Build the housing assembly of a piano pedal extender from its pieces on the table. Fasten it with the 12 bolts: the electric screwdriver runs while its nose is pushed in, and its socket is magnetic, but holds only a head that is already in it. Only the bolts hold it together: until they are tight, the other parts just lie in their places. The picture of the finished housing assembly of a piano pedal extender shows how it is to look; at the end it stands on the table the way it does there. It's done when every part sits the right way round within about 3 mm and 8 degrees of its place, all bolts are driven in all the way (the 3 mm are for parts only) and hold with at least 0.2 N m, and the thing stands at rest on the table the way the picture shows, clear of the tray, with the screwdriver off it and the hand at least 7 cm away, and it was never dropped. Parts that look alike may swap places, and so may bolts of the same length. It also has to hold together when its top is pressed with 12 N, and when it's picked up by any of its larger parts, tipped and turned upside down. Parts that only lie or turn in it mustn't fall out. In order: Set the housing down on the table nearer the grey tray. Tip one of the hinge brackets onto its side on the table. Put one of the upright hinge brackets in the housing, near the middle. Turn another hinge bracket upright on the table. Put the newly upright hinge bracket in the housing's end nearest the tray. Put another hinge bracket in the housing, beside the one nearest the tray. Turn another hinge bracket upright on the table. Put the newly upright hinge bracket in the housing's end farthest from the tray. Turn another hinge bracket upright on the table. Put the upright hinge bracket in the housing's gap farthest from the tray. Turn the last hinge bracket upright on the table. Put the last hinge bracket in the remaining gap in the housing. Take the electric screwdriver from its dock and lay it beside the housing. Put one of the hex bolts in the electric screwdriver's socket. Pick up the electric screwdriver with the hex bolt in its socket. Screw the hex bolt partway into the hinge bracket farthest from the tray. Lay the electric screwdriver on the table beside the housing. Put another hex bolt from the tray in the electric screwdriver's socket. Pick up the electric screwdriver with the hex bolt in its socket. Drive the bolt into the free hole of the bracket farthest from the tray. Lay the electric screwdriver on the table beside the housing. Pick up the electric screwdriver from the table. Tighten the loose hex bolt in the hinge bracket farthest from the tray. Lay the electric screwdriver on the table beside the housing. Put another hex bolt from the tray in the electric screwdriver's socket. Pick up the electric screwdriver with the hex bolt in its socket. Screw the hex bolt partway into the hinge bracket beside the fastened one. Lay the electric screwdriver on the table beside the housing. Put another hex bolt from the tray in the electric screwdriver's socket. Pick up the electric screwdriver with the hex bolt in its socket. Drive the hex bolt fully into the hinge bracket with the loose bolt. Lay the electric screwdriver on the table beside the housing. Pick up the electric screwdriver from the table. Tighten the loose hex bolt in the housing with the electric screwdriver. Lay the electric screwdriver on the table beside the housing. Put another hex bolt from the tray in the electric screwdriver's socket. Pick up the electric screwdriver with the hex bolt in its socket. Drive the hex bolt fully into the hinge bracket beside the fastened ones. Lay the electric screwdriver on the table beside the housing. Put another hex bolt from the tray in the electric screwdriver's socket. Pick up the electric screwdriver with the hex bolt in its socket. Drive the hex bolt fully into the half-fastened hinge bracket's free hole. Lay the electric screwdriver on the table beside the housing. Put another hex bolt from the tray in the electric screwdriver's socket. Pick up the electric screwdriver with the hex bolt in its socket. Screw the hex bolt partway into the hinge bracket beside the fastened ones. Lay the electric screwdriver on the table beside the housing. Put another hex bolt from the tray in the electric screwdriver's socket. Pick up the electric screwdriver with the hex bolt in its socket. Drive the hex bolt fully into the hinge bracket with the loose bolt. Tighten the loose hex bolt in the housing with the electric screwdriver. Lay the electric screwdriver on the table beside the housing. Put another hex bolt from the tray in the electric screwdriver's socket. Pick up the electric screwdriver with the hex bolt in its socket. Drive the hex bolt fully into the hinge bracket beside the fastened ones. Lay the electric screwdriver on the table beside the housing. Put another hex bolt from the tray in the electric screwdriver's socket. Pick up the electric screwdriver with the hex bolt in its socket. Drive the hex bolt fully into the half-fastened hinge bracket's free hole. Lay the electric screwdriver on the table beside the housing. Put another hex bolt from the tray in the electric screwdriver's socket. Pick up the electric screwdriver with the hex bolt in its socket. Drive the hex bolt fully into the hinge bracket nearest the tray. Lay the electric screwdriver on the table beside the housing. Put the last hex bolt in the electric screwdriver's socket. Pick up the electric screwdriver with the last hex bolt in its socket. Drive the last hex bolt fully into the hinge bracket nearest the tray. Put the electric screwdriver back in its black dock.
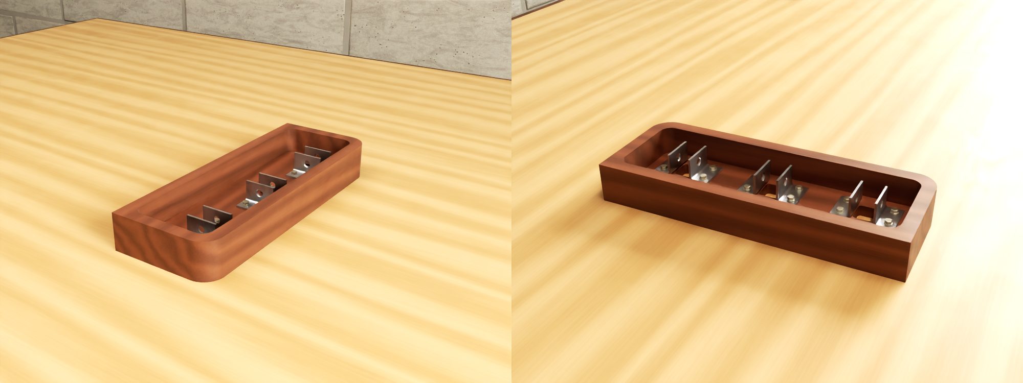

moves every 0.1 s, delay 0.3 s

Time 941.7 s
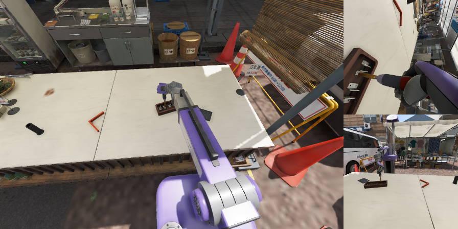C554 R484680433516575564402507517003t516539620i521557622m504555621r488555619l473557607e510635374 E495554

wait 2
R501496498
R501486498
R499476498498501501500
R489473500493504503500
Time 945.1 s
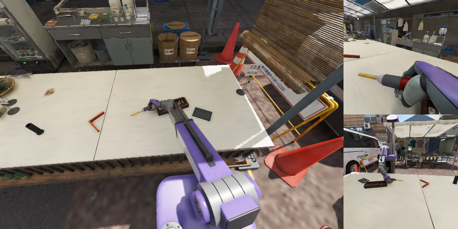C554 R452713417442581490457480588003t516539619i521557622m504555621r488555619l473557607e502669377 E495554

hold
hold
hold
hold
hold
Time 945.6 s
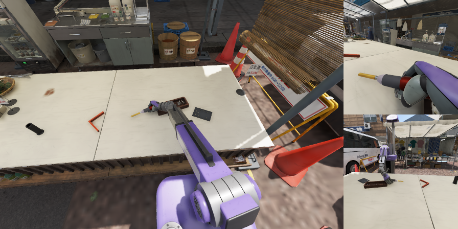C554 R452715416441580490458480588003t516539619i521557622m504555621r488555619l473557607e502673376 E495554

hold
hold
hold
hold
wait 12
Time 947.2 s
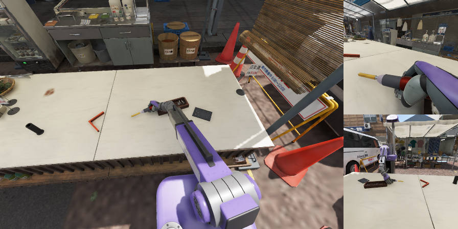C554 R452715416441580490458480588003t516539619i521557622m504555621r488555619l473557607e502673376 E495554

hold
hold
Ri499494498
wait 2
Ri500496499
Ri500497499
hold
R501499500501500499500
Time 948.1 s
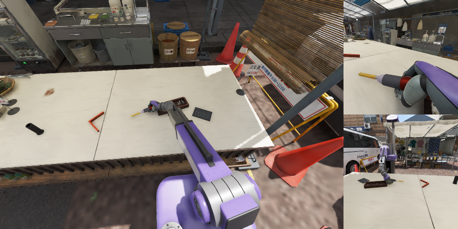C554 R452715416441580490458480588002t516539619i521556621m504555621r488555619l473557607e502673376 E495554

R501502500502500497500i500496499
R501504500503500496500t500507498
R501506499
R501506499t500508497i500495498m500498500r500499500
